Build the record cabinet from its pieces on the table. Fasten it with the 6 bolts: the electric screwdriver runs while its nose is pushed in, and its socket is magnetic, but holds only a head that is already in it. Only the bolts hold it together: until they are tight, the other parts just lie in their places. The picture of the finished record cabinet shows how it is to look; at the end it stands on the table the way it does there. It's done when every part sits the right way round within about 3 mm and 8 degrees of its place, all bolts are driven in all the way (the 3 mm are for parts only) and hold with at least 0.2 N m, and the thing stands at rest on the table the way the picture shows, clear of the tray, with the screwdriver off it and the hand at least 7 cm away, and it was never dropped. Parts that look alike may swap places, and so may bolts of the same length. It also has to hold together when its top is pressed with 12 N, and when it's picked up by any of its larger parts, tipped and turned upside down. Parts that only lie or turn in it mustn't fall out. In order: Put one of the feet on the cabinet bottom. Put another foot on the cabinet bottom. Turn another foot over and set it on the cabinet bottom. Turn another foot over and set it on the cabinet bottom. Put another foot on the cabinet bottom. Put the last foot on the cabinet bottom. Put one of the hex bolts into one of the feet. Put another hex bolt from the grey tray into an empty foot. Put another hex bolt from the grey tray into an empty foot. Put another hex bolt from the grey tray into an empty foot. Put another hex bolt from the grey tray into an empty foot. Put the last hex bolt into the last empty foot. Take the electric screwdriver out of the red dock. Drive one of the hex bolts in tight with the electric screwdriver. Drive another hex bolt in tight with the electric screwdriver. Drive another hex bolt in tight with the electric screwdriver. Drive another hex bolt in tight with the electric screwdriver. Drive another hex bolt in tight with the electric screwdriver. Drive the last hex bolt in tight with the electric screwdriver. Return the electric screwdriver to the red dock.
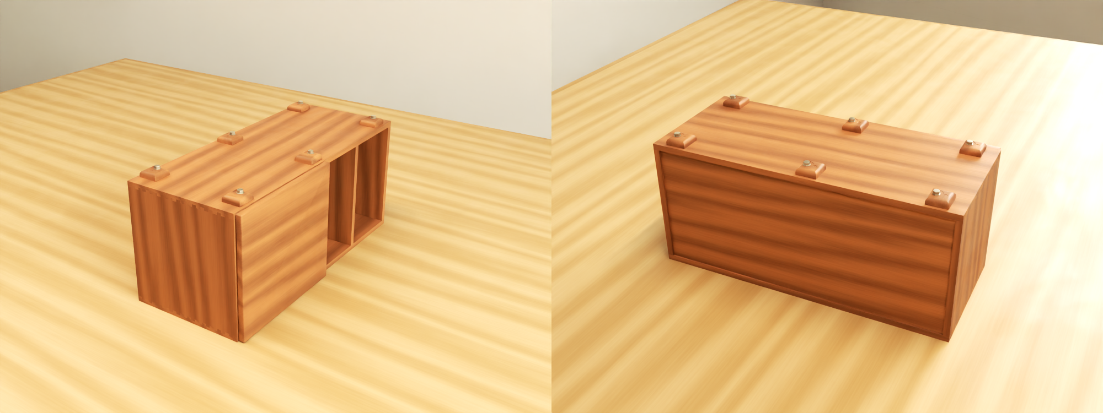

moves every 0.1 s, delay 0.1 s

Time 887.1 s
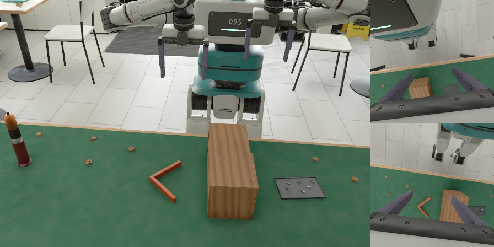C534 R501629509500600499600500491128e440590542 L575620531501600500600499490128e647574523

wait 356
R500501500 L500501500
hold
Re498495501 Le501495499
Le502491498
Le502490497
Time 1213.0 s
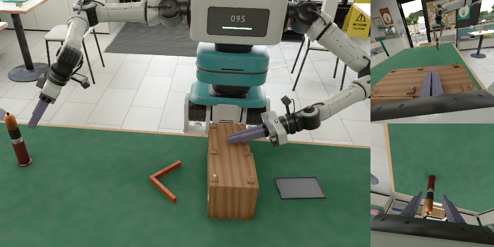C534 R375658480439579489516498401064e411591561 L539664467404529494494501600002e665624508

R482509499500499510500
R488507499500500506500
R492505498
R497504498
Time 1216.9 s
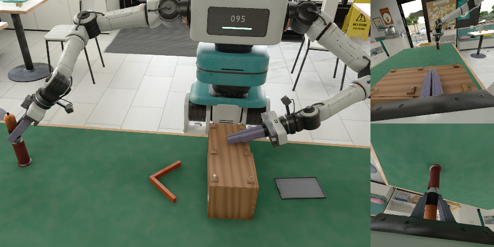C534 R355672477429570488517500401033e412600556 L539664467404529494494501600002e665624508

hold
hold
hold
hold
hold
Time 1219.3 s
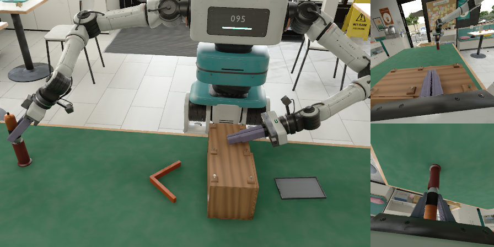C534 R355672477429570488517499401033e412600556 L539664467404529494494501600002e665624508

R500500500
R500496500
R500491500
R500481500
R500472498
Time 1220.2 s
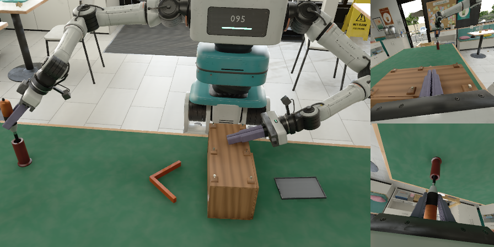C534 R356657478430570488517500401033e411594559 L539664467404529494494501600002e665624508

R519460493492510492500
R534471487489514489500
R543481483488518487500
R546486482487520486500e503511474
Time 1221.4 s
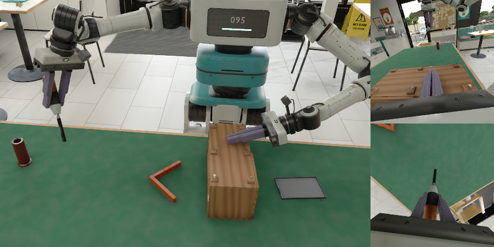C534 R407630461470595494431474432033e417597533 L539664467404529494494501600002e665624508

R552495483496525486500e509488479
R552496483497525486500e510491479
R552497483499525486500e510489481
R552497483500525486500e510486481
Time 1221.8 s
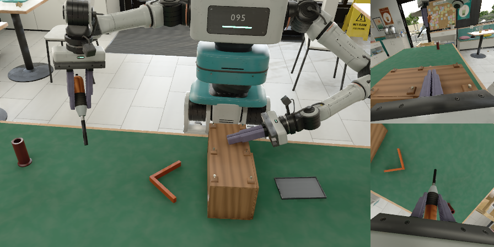C534 R430627454489599497407488465033e420592524 L539664467404529494494501600002e664623509

R553495483501526487500e510484483 Le502500497
R553495484502526487500e510483484
R552495485503526487500e512486484 Le502499497
R552496485504525487500
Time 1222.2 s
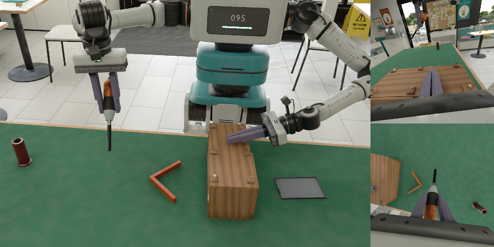C534 R453626447508600500400508503033e425585516 L539664467404529494494501600002e664623509

R551498484506525487500
R550498482507525487500
R550500482508525487500
R550499482509524487500
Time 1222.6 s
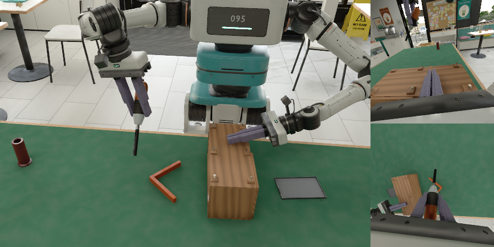C534 R475625441527596502412524541033e432584507 L539664467404529494494501600002e665623508

R551499482511524488500
R551499482512523488500
R551501483512523488500
R550503484513523488500
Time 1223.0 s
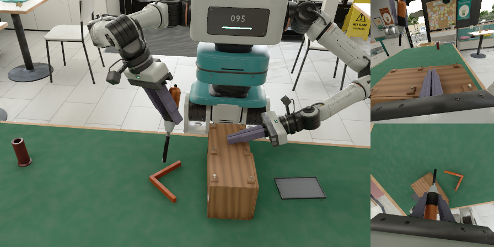C534 R498625434545589504438528573033e442586498 L539664467404529494494501600002e665623508

R548504484515522488500
R545506484516520489500
R537507487515519489500
R527508490514517490500
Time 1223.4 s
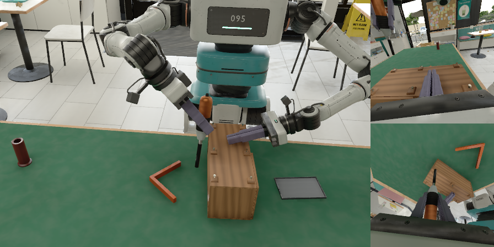C534 R519627428562579506470516594033e452590492 L539664467404529494494501600002e665623508

R515510493512513492500
R507511496508508495500
R503509499504504498500
R500506499
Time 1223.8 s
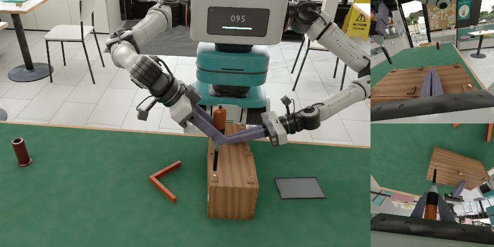C534 R528631425571570506491501600033e456596491 L539664467404529494494501600002e665623508

R499503499
hold
hold
hold
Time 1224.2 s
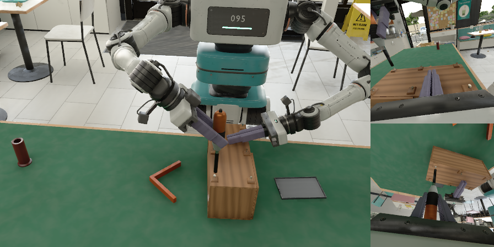C534 R528633425572570506492500600033e456596491 L539664467404529494494501600002e665623508

hold
hold
hold
hold
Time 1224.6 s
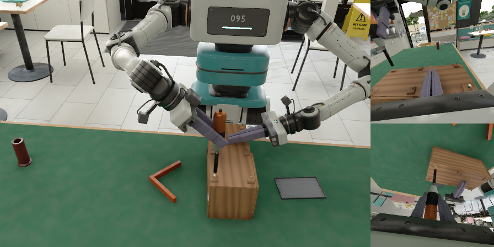C534 R528633425572570506492500600033e456596491 L539664467404529494494501600002e665623508

hold
hold
hold
hold
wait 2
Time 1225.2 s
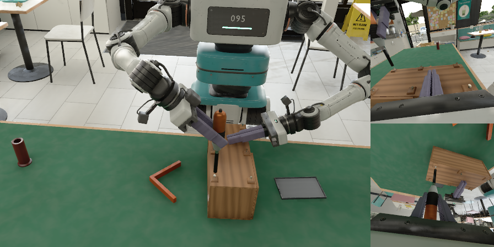C534 R528633425572570506492500600033e456596491 L539664467404529494494501600002e665623508

hold
hold
hold
hold
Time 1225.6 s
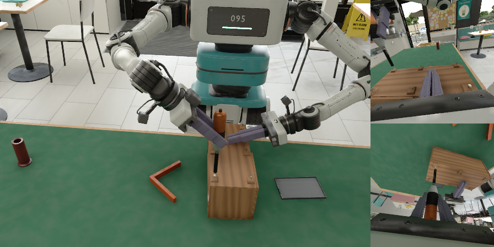C534 R528633425572570506492500600033e456596491 L539664467404529494494501600002e665623508

hold
hold
hold
hold
hold
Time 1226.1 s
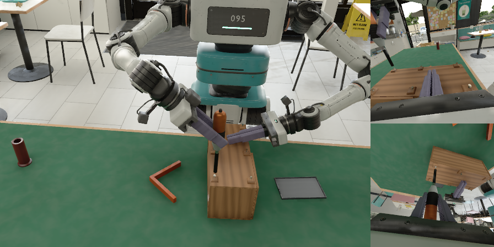C534 R528633425572570506492500600033e456596491 L539664467404529494494501600002e665623508

hold
hold
hold
hold
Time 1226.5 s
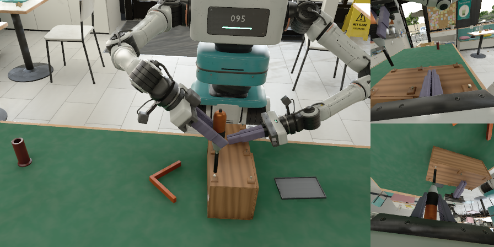C534 R528633425572570506492500600033e456596491 L539664467404529494494501600002e665623508

hold
hold
hold
hold
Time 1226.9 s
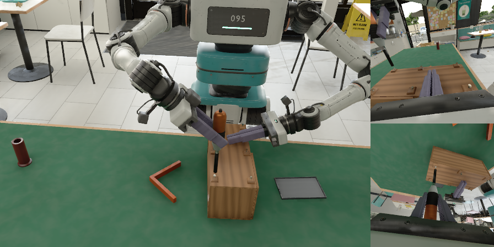C534 R528633425572570506492500600033e456596491 L539664467404529494494501600002e665623508

hold
hold
hold
hold
hold
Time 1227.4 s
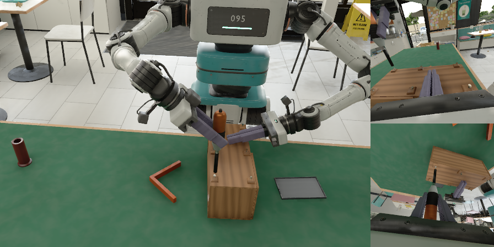C534 R528633425572570506492500600033e456596491 L539664467404529494494501600002e665623508

hold
hold
hold
hold
hold
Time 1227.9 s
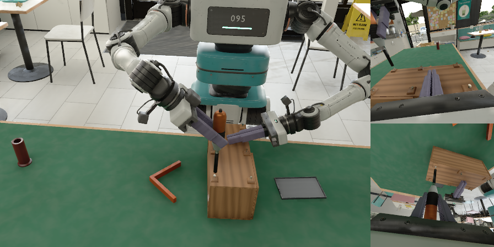C534 R528633425572570506492500600033e456596491 L539664467404529494494501600002e665623508

hold
hold
hold
hold
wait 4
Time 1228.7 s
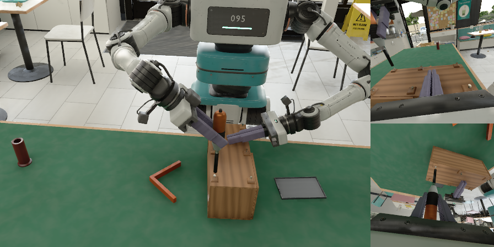C534 R528633425572570506492500600033e456596491 L539664467404529494494501600002e665623508

hold
hold
hold
hold
hold
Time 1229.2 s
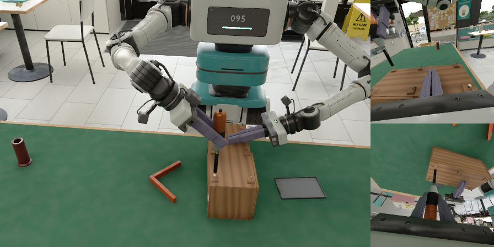C534 R528633425572570506492500600033e456596491 L539664467404529494494501600002e665623508

hold
hold
hold
hold
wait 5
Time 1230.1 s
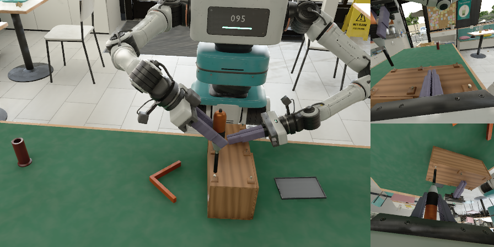C534 R528633425572570506492500600033e456596491 L539664467404529494494501600002e665623508

hold
hold
hold
hold
hold
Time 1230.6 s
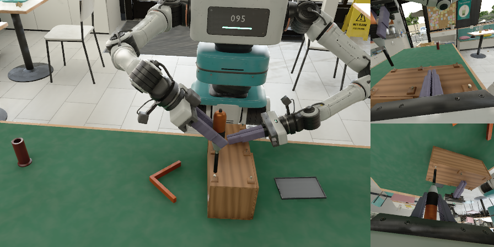C534 R528633425572570506492500600033e456596491 L539664467404529494494501600002e665623508

hold
hold
hold
hold
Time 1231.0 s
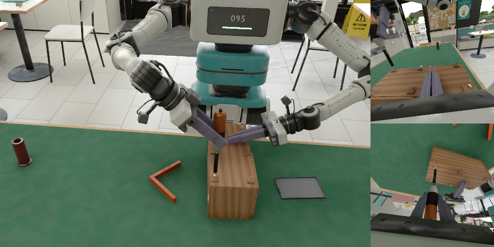C534 R528633425572570506492500600033e456596491 L539664467404529494494501600002e665623508

hold
hold
hold
hold
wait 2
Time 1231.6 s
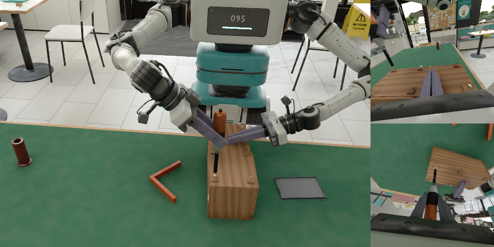C534 R528633425572570506492500600033e456596491 L539664467404529494494501600002e665623508

hold
hold
hold
hold
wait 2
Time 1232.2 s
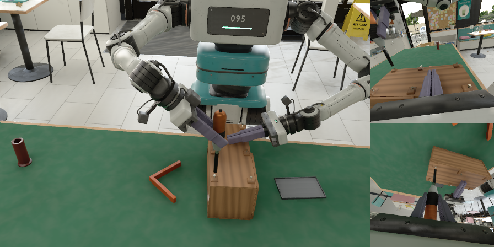C534 R528633425572570506492500600033e456596491 L539664467404529494494501600002e665623508

hold
hold
hold
hold
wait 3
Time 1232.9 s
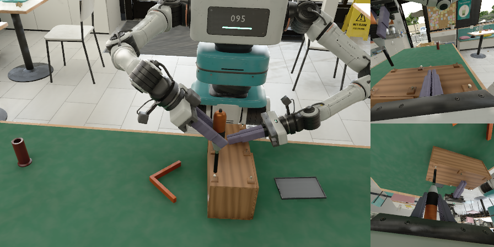C534 R528633425572570506492500600033e456596491 L539664467404529494494501600002e665623508

hold
hold
hold
hold
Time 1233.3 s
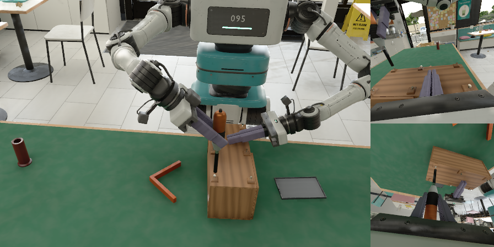C534 R528633425572570506492500600033e456596491 L539664467404529494494501600002e665623508

hold
hold
hold
hold
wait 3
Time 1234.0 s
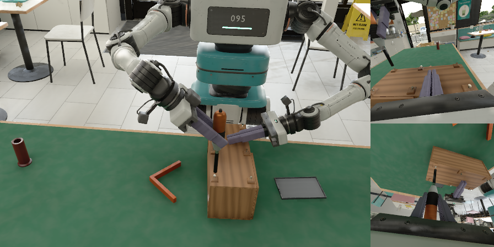C534 R528633425572570506492500600033e456596491 L539664467404529494494501600002e665623508

hold
hold
hold
hold
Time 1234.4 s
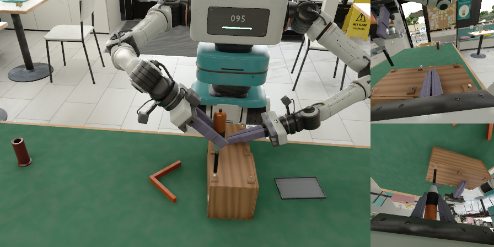C534 R528633425572570506492500600033e456596491 L539664467404529494494501600002e665623508

hold
hold
hold
hold
hold
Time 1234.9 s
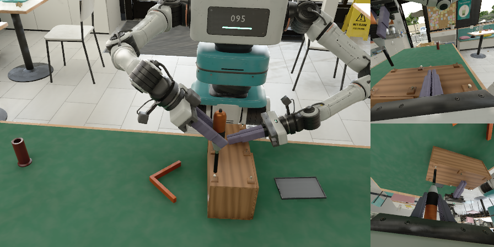C534 R528633425572570506492500600033e456596491 L539664467404529494494501600002e665623508

hold
hold
hold
hold
hold
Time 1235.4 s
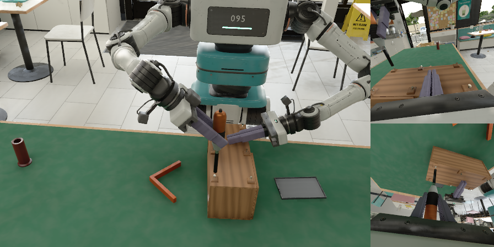C534 R528633425572570506492500600033e456596491 L539664467404529494494501600002e665623508

hold
hold
hold
hold
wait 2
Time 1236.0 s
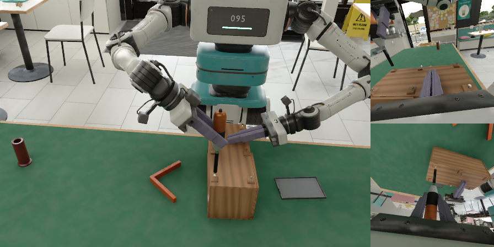C534 R528633425572570506492500600033e456596491 L539664467404529494494501600002e665623508

hold
hold
hold
hold
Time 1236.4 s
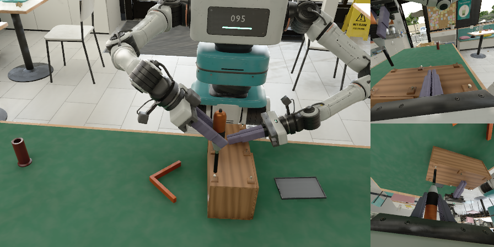C534 R528633425572570506492500600033e456596491 L539664467404529494494501600002e665623508

hold
hold
hold
hold
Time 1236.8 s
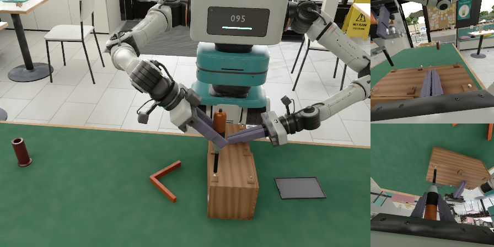C534 R528633425572570506492500600033e456596491 L539664467404529494494501600002e665623508

hold
hold
hold
hold
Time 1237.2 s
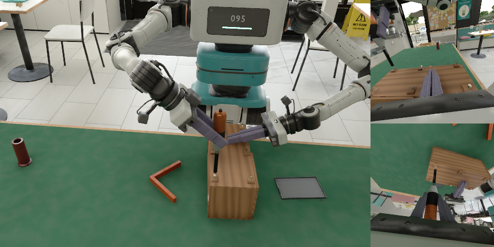C534 R528633425572570506492500600033e456596491 L539664467404529494494501600002e665623508

hold
hold
hold
hold
